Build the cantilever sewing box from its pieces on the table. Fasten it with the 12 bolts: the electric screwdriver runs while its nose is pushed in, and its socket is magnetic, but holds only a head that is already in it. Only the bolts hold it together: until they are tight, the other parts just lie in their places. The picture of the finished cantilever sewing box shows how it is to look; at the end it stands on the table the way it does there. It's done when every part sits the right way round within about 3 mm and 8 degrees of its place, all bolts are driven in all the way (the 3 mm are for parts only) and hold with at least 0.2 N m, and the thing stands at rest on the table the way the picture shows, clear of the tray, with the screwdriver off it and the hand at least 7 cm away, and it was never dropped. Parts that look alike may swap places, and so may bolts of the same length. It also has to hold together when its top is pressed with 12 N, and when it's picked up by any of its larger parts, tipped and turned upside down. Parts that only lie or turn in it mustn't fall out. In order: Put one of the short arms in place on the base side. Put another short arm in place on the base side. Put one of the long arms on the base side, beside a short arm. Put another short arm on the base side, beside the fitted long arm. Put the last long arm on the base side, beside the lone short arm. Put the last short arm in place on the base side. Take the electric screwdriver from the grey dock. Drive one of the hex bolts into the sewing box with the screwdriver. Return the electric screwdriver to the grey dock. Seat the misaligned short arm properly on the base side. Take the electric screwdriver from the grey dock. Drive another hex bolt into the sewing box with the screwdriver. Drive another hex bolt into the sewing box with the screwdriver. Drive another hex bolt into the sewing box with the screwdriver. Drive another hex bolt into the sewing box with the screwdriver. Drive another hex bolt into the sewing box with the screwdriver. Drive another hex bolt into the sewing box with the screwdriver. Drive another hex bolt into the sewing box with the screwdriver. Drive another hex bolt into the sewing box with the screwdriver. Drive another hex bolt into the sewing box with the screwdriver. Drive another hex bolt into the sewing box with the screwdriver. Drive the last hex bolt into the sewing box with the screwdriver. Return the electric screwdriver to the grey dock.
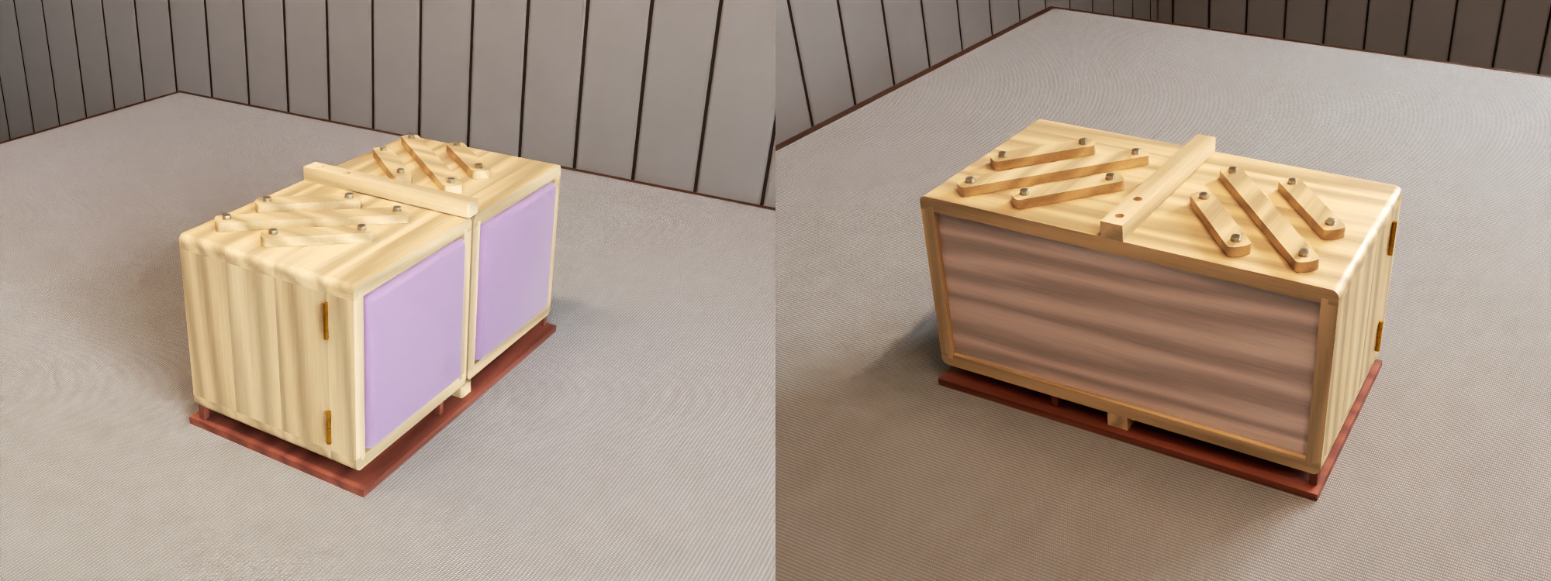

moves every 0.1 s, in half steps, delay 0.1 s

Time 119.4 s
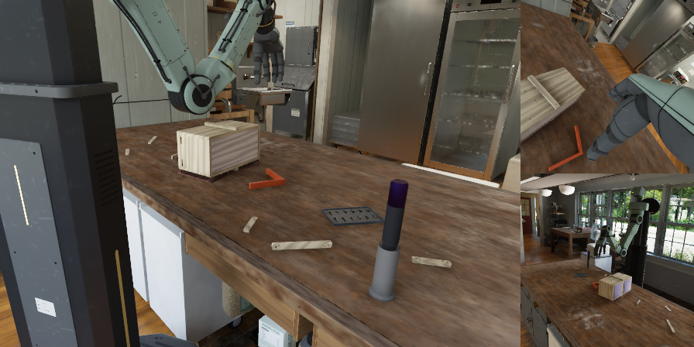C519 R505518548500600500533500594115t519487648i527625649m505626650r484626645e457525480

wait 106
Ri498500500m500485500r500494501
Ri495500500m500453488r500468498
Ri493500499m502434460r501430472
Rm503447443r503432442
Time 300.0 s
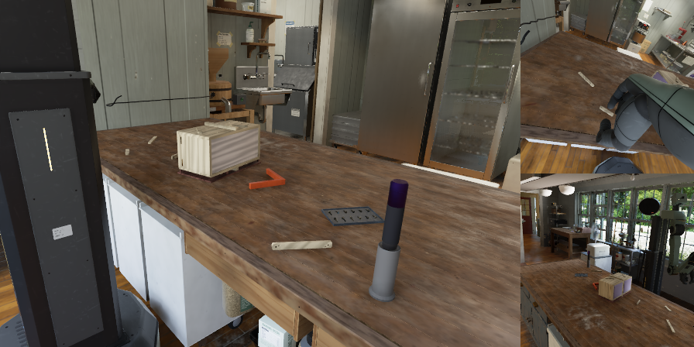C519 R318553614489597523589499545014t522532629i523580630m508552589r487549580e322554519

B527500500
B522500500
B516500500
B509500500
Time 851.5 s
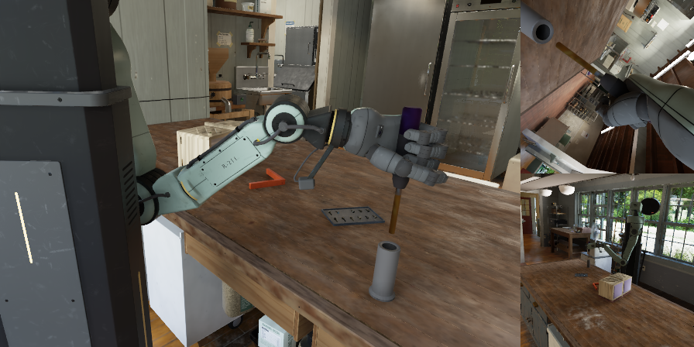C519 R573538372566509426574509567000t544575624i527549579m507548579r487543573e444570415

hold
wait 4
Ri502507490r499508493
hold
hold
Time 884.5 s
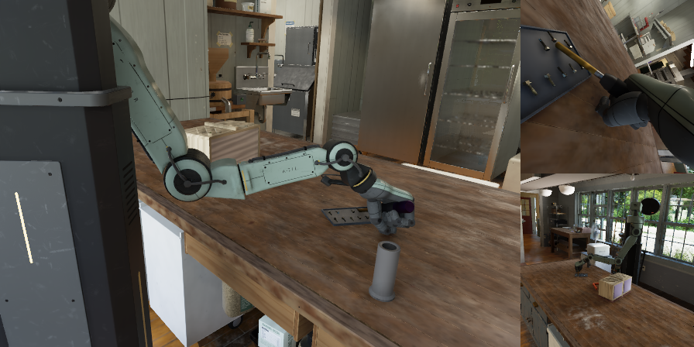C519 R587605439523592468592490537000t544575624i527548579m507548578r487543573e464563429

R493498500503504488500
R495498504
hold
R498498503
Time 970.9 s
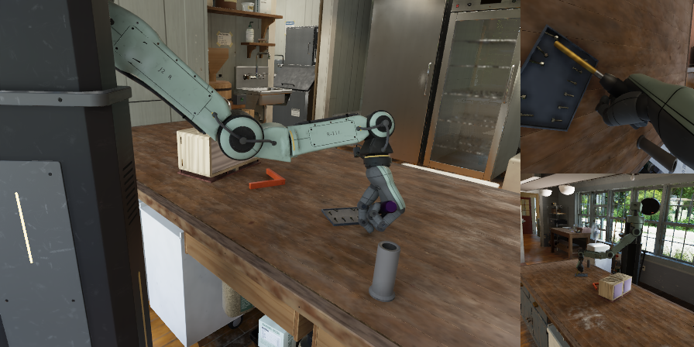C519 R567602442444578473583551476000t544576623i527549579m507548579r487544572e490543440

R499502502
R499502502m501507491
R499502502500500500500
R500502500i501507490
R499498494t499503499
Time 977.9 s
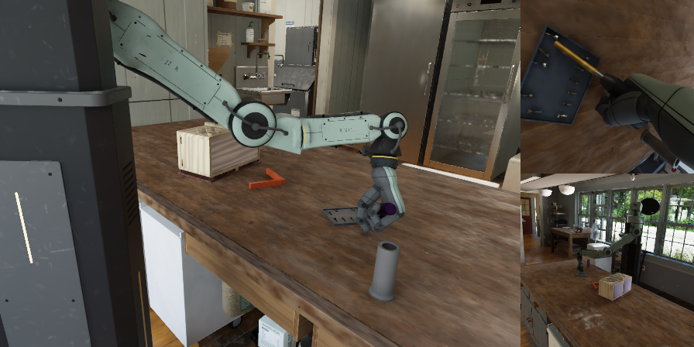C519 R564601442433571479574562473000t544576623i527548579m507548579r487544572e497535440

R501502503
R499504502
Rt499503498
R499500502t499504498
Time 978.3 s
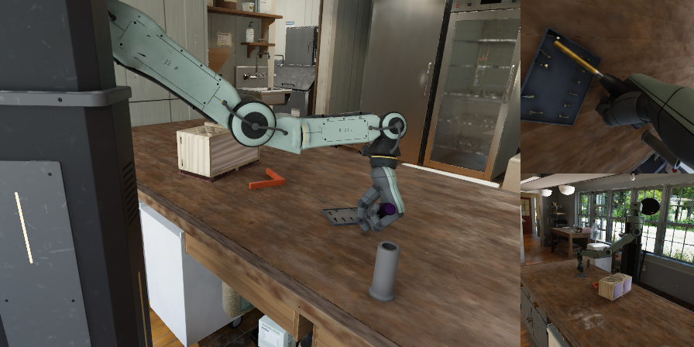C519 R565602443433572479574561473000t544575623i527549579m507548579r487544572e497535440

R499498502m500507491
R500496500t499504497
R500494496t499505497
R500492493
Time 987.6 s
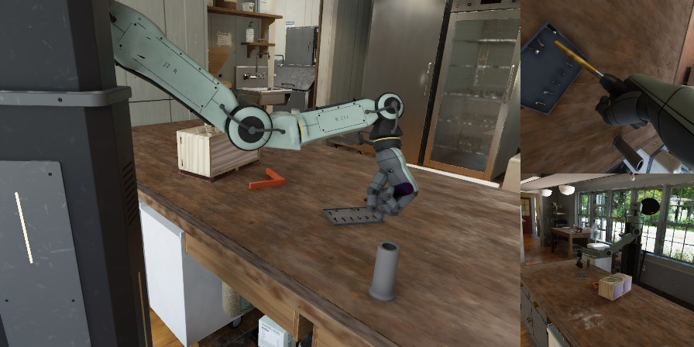C519 R572590437448573455584553489000t544576623i527549579m507548579r487544572e494538441

R524476503485470490500
R525476506485468490500
R522474509485468493500i501507490m500507491
R520472513484470495500
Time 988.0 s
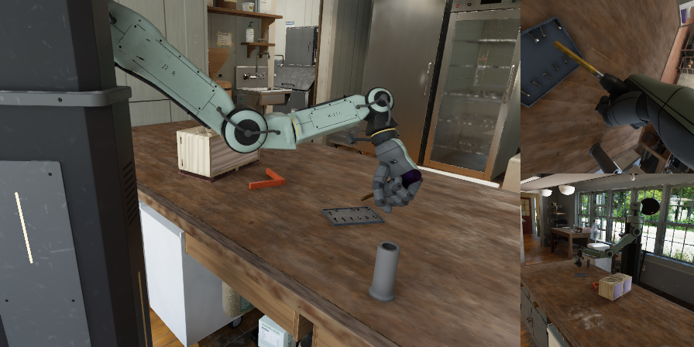C519 R578584436466569436588547504000t544576623i526549579m506548579r487544572e492540444

R520472513483470494500i502507490m501507491
R520472517484470492500
R516474519484470492500
R514476523483470494500
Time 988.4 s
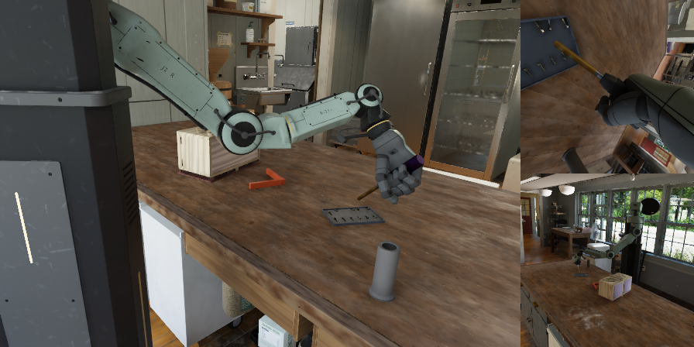C519 R584578439485561422587545519000t544576623i527548579m507548579r487544572e489542447

R512476526482472496500
R512474526482472496500
R508476529481472493500
R504478531481472493500
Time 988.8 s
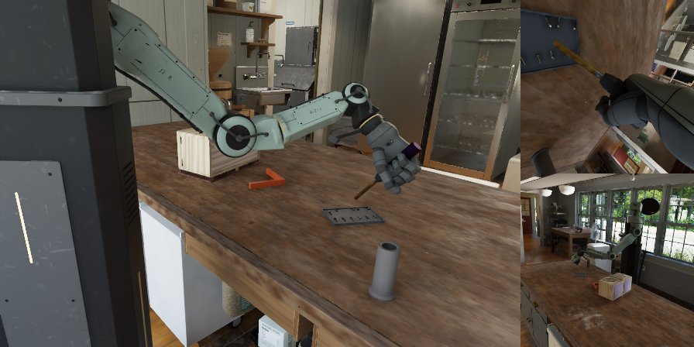C519 R588572444506549413583546531000t544576623i527548579m507548579r487544572e485544450

R501478536480472495500
R501480536479472496500
R500480538480472495500
R497482538480474495500i501508491
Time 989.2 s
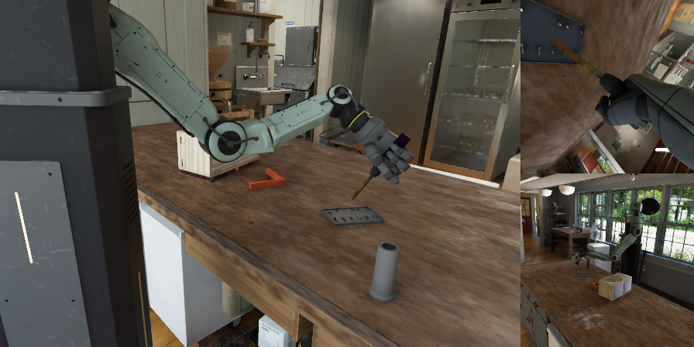C519 R590567451527533410577548541000t544576623i527548579m507548579r487544572e479548453

R493484538477474495500
R490486539477474495500
R487488539478474493500
R487490539478474493500
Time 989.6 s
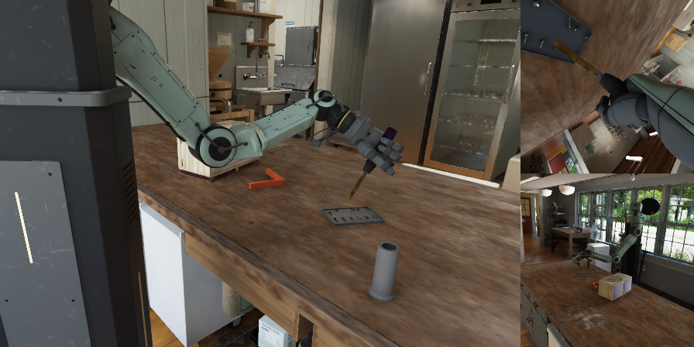C519 R590563460547516413570553548000t544576623i527549579m507548579r487544572e473553454

R485494540477476495500
R479496541475476494500
R476500542475476494500
R474502542476476492500i500508490m499507491r499508493
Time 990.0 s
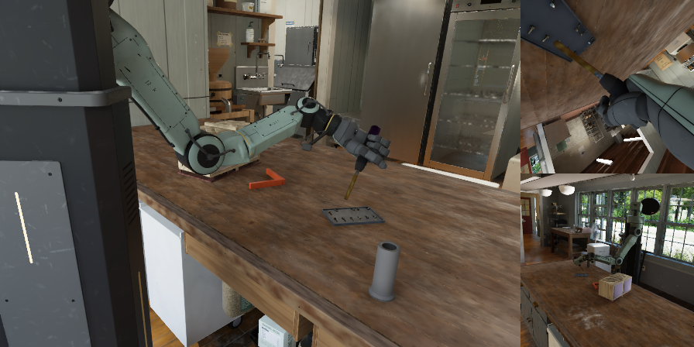C519 R587560470563498422563559550000t544576623i527549579m507548579r487544572e465557454

R473502540476478492500
R471506539475478494500
R471508539474478493500
R470512538475478491500
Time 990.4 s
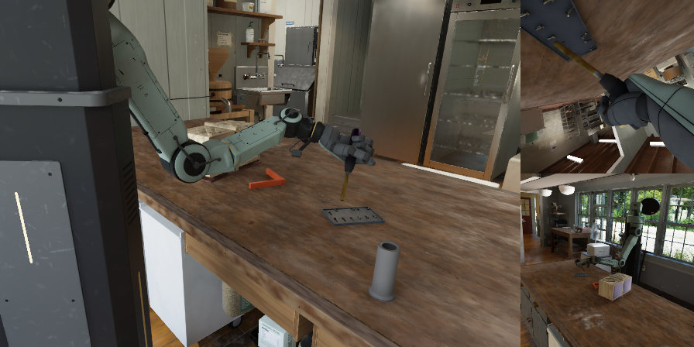C519 R582560480575481437558565549000t544576623i526549579m506548578r487544572e456562452

R467514534475478491500i501507490m500507491r500509494
R464516532475478491500
R462516531475478491500m501507491
R462518531473478490500i502508491
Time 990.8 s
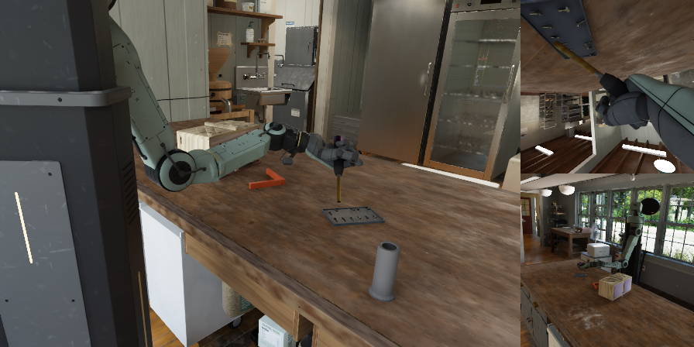C519 R575563489582465456554571544000t544576623i526548579m507548579r487544572e447566448

R463522529473480490500
R462528526473480490500
R465532523478482491500
R473534516483486494500
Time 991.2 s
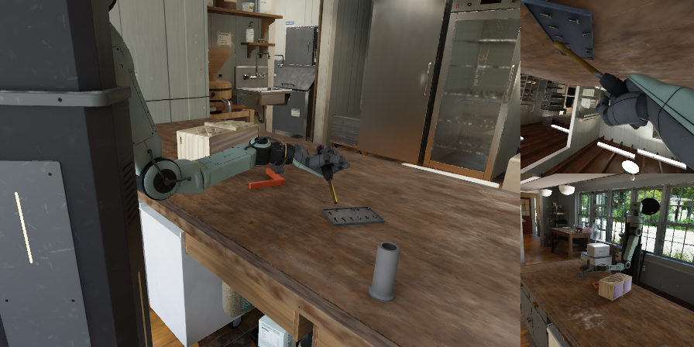C519 R566568496585451478553576538000t544576623i527548579m507548579r487544572e440570442

R485532509490492496500
R496528502
R500518500499498502500r499509494
hold
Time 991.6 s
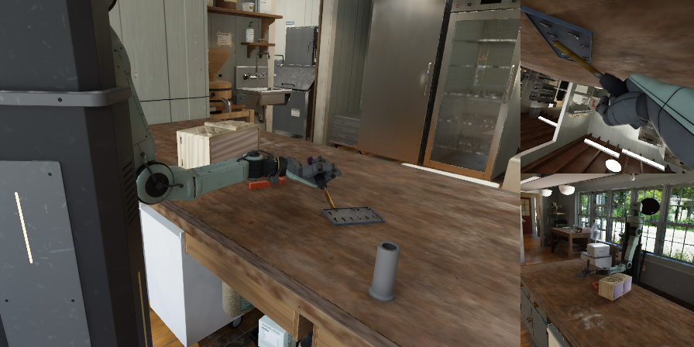C519 R562575499584447488554577535000t544576623i527548579m507548579r487544572e437571440

Ri501508490
hold
Rr498508493
hold
Rm499507491
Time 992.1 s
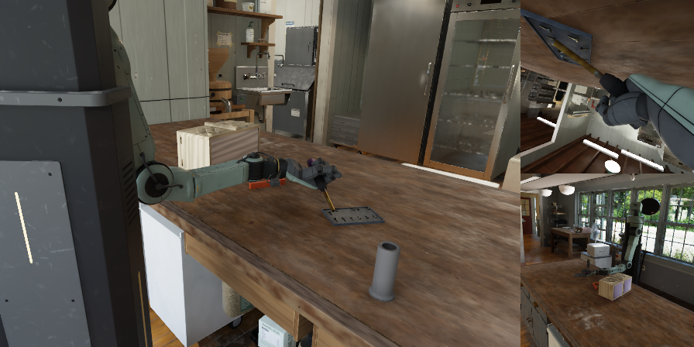C519 R562576499584447489553577535000t544576623i527548579m507548579r487544572e437571440

hold
R500500500499502502500i501508491r499509494
hold
hold
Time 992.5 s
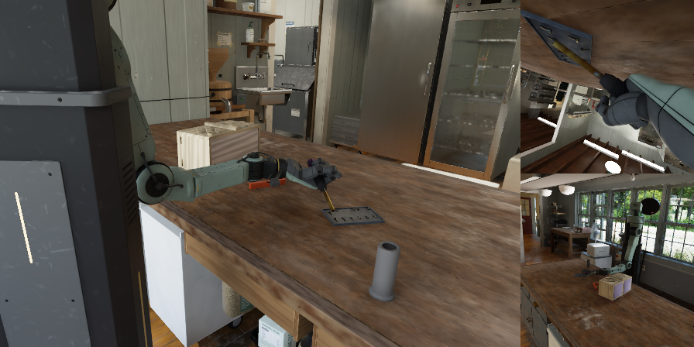C519 R562576499584447488553577535000t544576623i527548579m507548578r486544572e437571440

hold
R500498500m500507491
hold
hold
Rm501507491r500509494
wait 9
Rm500507490r499509494
hold
hold
hold
hold
Rr498508493
Rm499507491
hold
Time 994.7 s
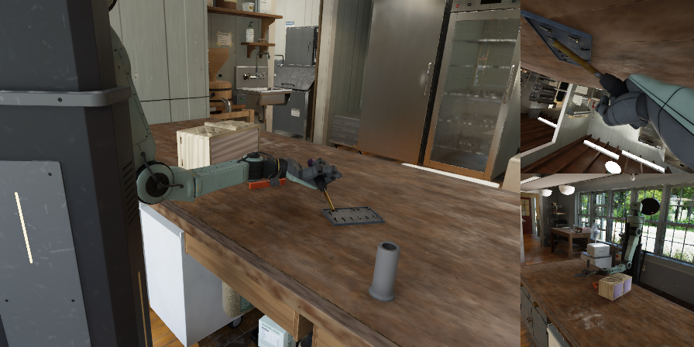C519 R562576499584447488553577535000t544576623i527548579m507548578r487544572e437571440

hold
Rm500507491
hold
hold
Rr500509494
hold
hold
hold
Ri501507490
Rm501507491
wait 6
Rr499509495
R506496499500502504500m500507492
R517490499501508510500
R530484497500516514500
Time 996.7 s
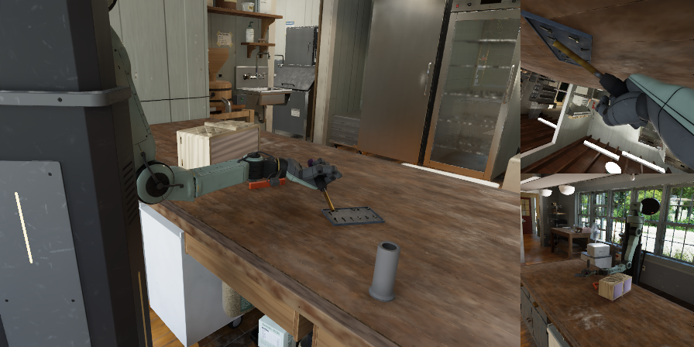C519 R563576499585448488553578534000t544576623i527548579m507548579r487544573e437571441

R538484496499520521500
R542488493497520527500r499508493
R540492492498520529500
R536496494499516532500
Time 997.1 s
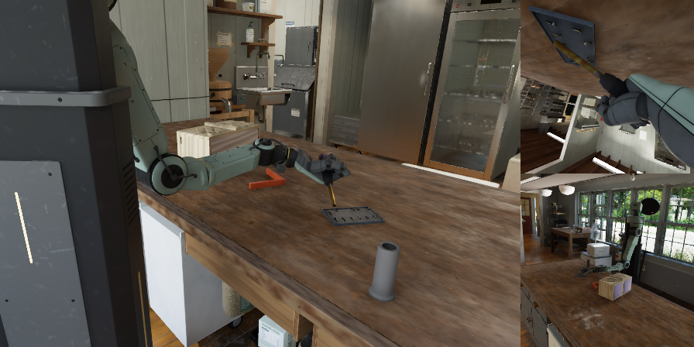C519 R571573498589460477546585526000t544576623i527548579m507548579r487544573e445567448

R533502497500512533500i501508491m499507491
R528508496500508533500
R523510498500504533500
R517510499500502533500
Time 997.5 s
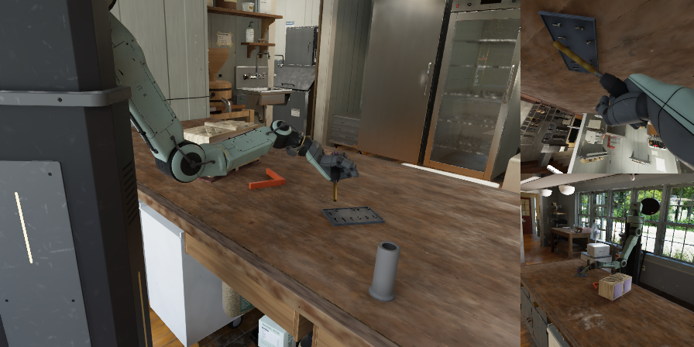C519 R578575496593481468527594522000t544576623i527548579m507548579r487544572e455562455

R513512501500498533500
R510516504502494534500
R504518505503492533500m500507490
R499516509503490530500
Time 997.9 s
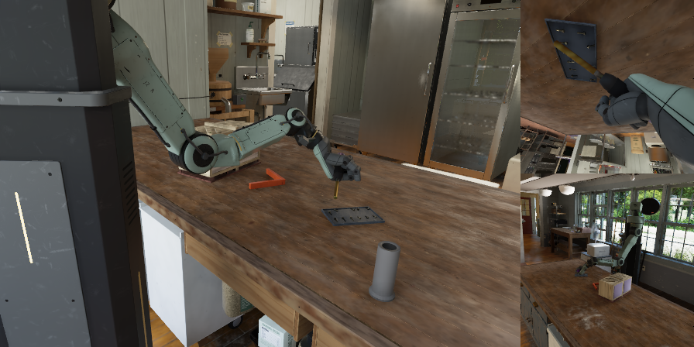C519 R581580496595504469503598522000t544576623i527548579m506548579r487544572e462557458

R496516510503488530500
R491516511503484530500m501507490
R487514513505482529500
R483514513506482528500
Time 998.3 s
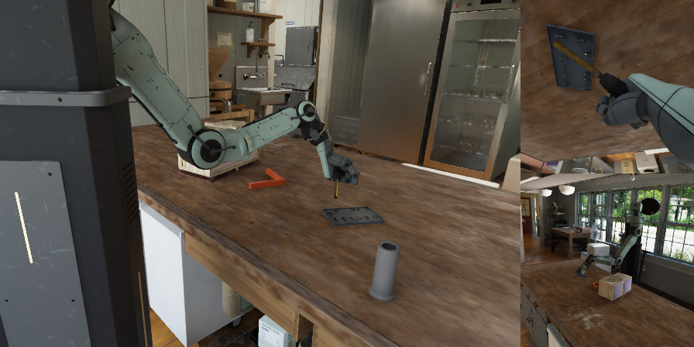C519 R580585499594525479480595522000t544576623i527548579m507548579r487544572e466555458

R479512511505478526500
R474510512506476525500
R471508513507476523500
R469506511508474521500
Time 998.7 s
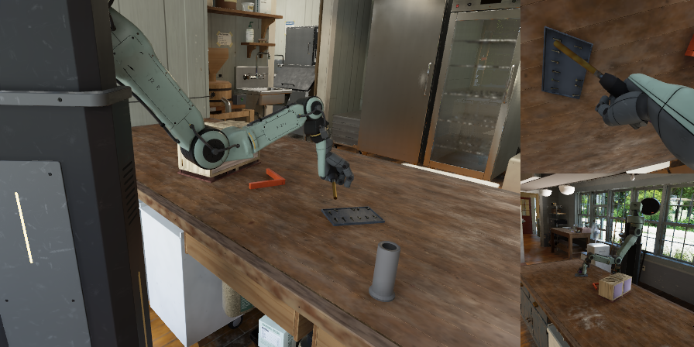C519 R575589503590543496458588521000t544576623i527548579m507548579r487544572e469554456

R470504510509474520500
R468502506510472518500
R466502505511472516500
R469508504509476515500
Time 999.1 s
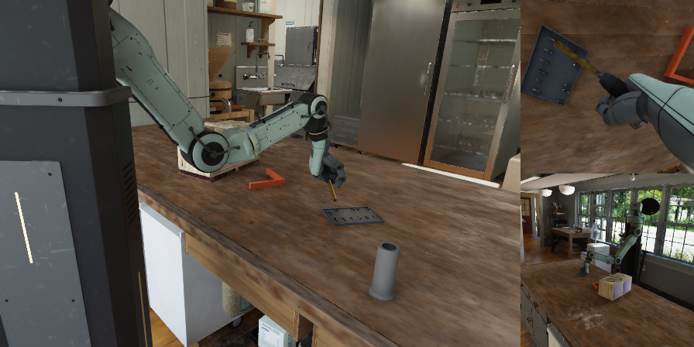C519 R568590506582555517442580516000t544576623i527548579m507548579r487544572e469555453

R476518501507480511500m500507490
R484524499503486507500
R494524499
R498516499
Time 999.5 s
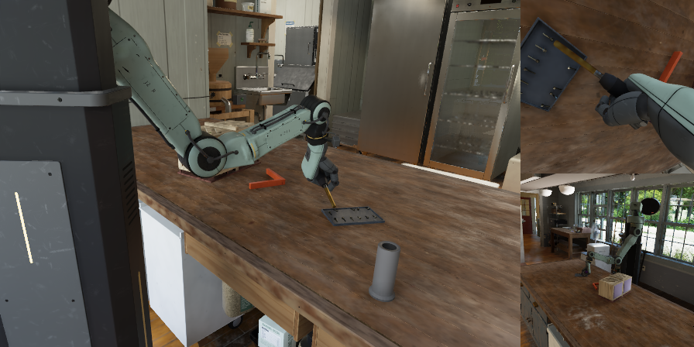C519 R562594507573560532434575511000t544576623i527548579m507548579r487544572e468557450

R498508499
hold
hold
R500498500499500502500
hold
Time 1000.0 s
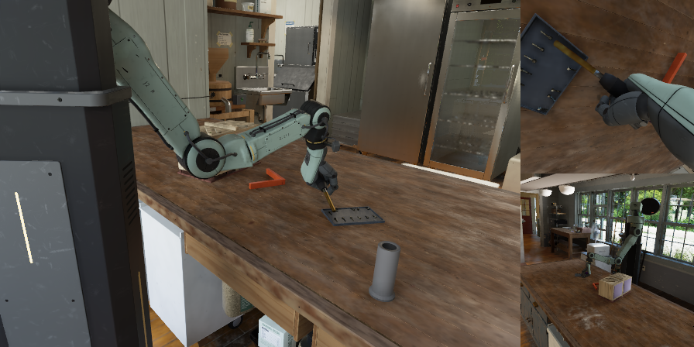C519 R562597507573560532434574511000t544576623i527548579m507548579r487544572e467558449

hold
Rm499507490
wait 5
Rm500506490
R498498499
hold
hold
Rm501507490
hold
hold
hold
